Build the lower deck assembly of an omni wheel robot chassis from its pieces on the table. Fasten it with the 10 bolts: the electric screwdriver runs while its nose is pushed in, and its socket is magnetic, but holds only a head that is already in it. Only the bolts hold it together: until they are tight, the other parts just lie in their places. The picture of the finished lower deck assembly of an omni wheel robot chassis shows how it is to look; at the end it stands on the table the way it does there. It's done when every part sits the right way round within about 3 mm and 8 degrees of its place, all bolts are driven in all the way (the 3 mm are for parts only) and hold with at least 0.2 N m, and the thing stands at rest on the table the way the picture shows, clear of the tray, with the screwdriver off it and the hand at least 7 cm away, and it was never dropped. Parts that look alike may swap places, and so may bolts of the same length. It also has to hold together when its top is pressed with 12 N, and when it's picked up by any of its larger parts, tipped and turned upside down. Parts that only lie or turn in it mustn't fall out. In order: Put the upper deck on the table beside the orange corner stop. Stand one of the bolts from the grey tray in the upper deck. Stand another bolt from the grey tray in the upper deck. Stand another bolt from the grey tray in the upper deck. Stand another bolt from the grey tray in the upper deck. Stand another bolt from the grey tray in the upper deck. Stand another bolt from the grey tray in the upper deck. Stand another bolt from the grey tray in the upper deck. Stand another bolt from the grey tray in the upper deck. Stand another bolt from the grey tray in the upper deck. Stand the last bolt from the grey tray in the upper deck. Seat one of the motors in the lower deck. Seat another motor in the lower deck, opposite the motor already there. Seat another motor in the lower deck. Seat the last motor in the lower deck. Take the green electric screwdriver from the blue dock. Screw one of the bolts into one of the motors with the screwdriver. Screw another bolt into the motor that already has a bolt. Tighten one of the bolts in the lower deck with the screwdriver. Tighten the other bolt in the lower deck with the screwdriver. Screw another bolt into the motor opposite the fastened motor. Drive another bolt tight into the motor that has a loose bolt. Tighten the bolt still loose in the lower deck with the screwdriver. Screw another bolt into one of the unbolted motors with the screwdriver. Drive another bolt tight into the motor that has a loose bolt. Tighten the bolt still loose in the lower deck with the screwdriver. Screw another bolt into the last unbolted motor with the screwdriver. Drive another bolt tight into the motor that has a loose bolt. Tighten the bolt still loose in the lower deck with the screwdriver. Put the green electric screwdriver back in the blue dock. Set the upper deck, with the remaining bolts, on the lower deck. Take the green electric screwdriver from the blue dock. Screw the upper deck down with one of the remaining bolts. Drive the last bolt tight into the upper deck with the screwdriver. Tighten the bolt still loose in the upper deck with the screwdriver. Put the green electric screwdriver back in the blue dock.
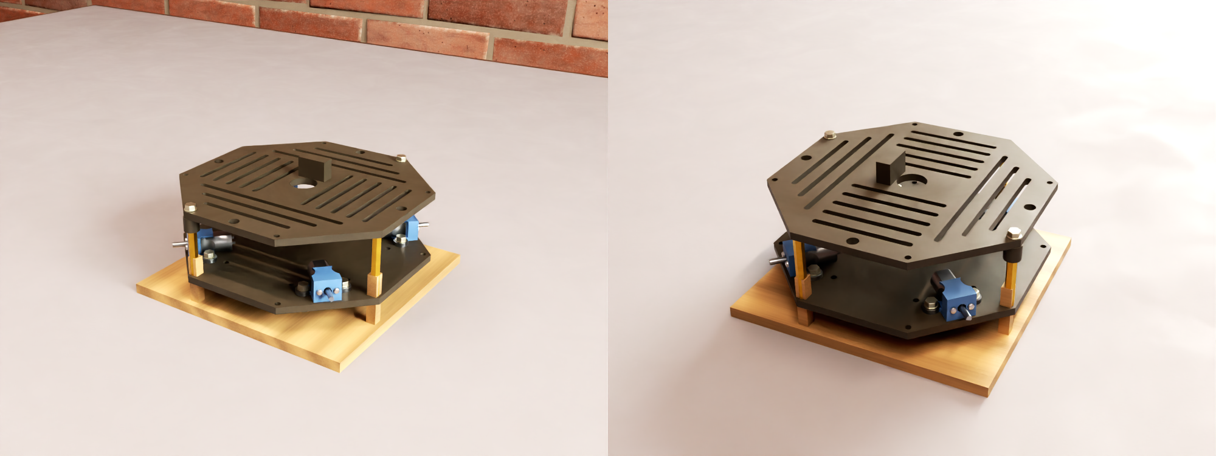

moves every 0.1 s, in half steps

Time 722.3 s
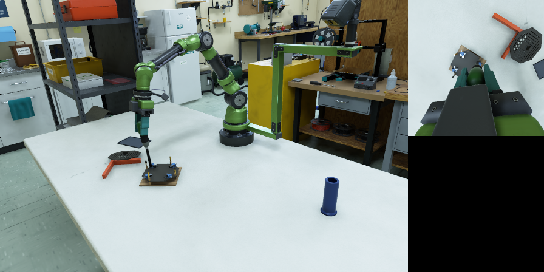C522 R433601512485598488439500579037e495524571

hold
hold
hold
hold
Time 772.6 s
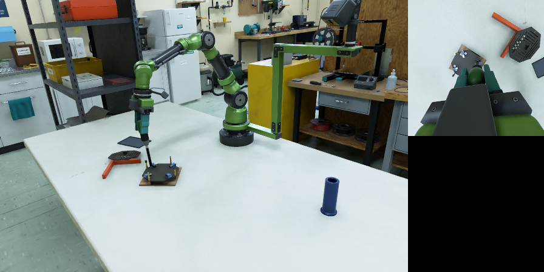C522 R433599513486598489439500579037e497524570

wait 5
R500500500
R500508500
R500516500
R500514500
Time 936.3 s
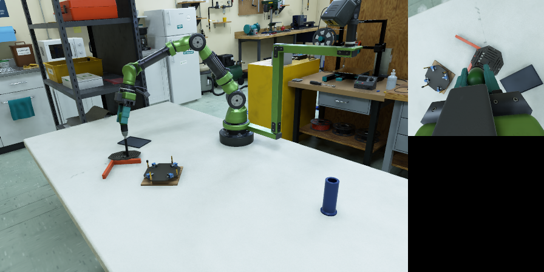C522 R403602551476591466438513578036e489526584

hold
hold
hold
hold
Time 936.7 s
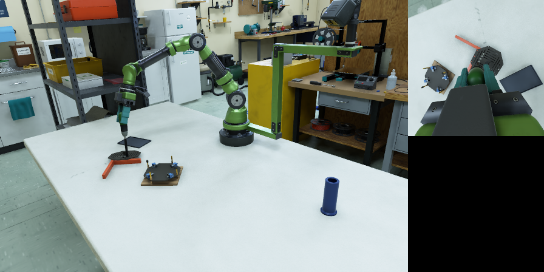C522 R403602551475591466438512578036e489526584

hold
hold
hold
R502506498
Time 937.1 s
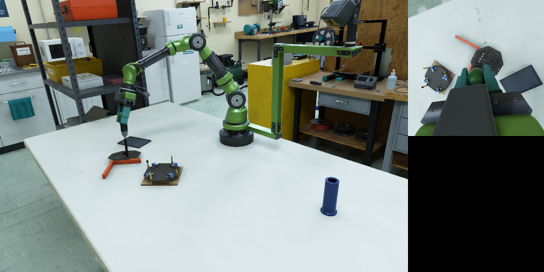C522 R403602551475591466438512578036e489526584

R502494500
R503474505
R501464506
R499472504
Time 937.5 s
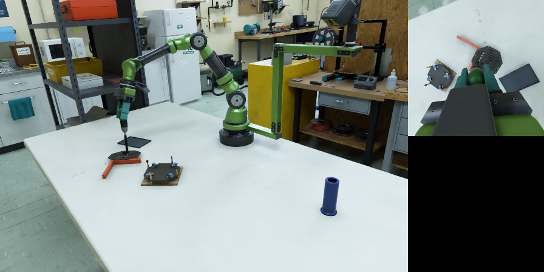C522 R403597551476591466438513578036e490525584

hold
hold
hold
hold
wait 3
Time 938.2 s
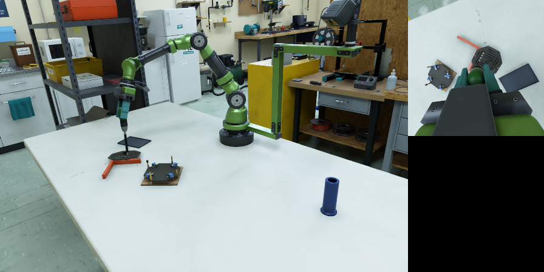C522 R403597551476591466438513578036e491525584

hold
hold
hold
hold
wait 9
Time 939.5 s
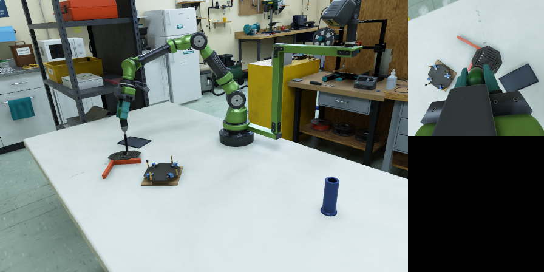C522 R403597551476591466438513578036e491525584

hold
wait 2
R502498500
R516496490502498500500
R536494477502494500500
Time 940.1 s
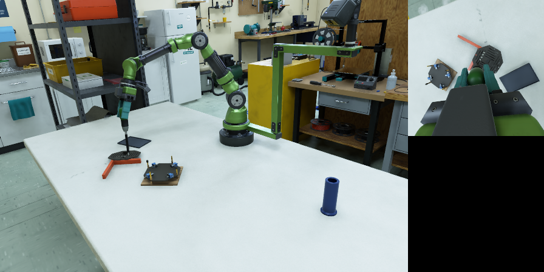C522 R405597550476591467437512577036e492525584

R558490460506488503500
R574486450508482503500
R583486443510480503500
R585488441510478503500
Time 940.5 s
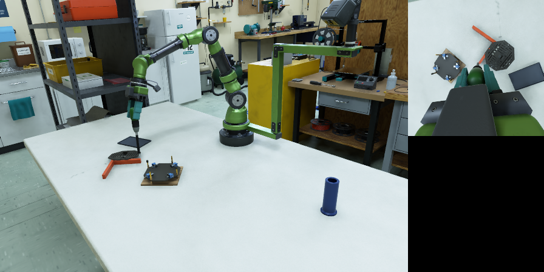C522 R421594539478592469428506569036e502520582

R588488438510478501500
R587488440510478501500
R587486440510478503500
R587484440510478503500
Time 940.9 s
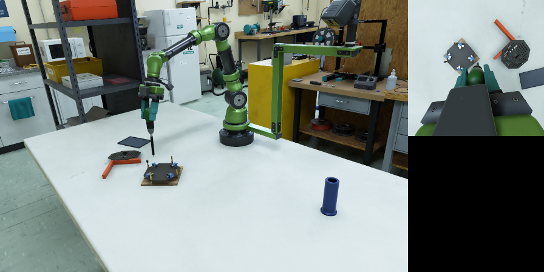C522 R440592525481594473417499556036e513516580

R587486442510478501500
R587488444510478501500
R580492449508480501500
R571498457506482501500
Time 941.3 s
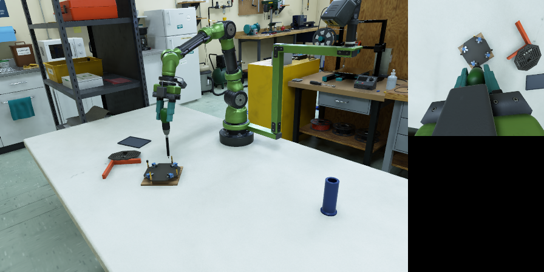C522 R457590513483596477410495543036e520515580

R549510470
R527520484500496500500
R511518493
R505506497
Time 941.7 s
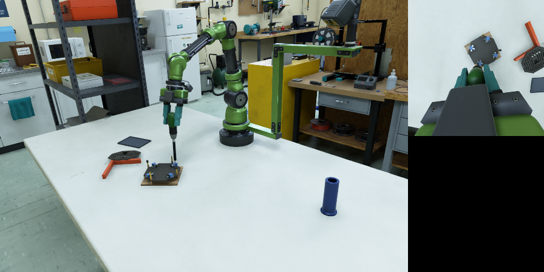C522 R463593510484596477408494540036e521515579

hold
hold
hold
hold
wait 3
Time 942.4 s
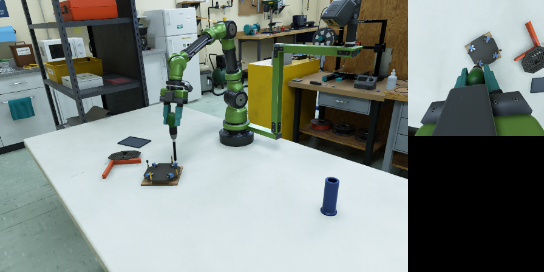C522 R463593510484596477408494539036e521515579

hold
hold
hold
hold
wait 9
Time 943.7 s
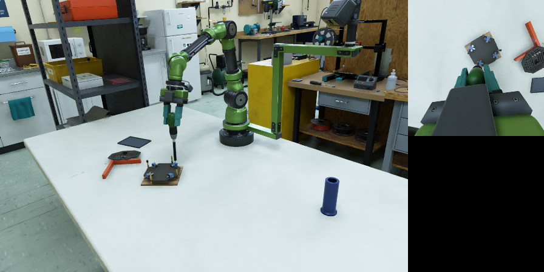C522 R463593510484596477408494539036e521515579

hold
hold
hold
hold
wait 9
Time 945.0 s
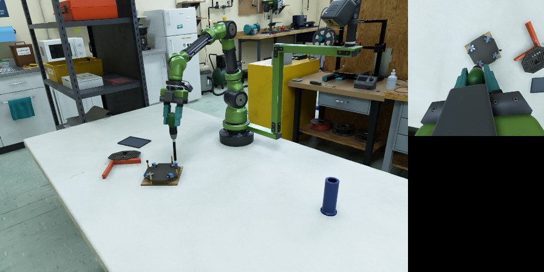C522 R463593510484596477408494539036e521515579

hold
R500500500
R500510502
R500520502
R500522502
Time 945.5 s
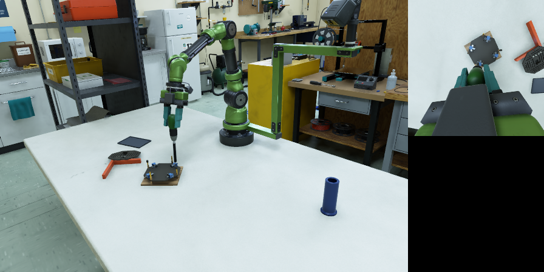C522 R463596510484596477408494539036e520515579

R500512500
hold
hold
hold
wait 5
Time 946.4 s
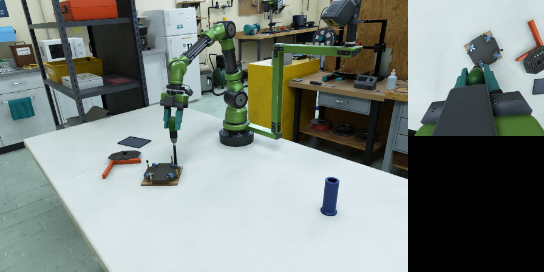C522 R463597510484596477408494539036e520515579

R500500500
R500504500
R500506500
hold
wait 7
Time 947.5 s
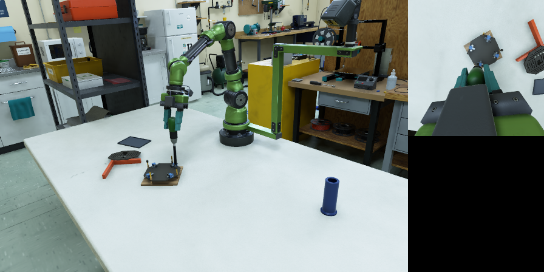C522 R463598510484596477408494539036e519515579

hold
R500500500
R500496500
R500494500
hold
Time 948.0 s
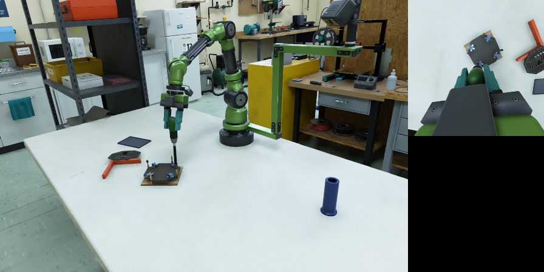C522 R463597510484596477408494539036e520515579

hold
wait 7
R500500500
R500504500
R502506500
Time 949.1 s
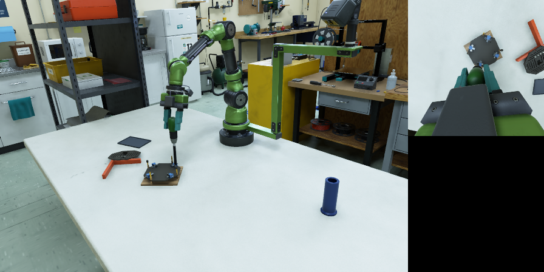C522 R463598510484596477408494540036e519515579

hold
hold
hold
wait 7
R498498502
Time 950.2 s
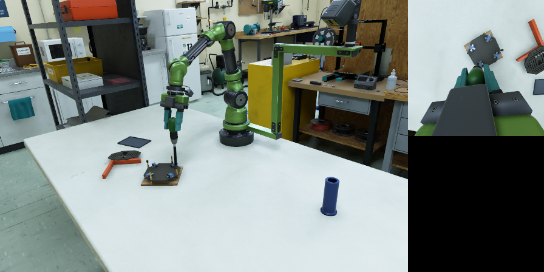C522 R463598510484596477408494539036e519515578

hold
hold
hold
hold
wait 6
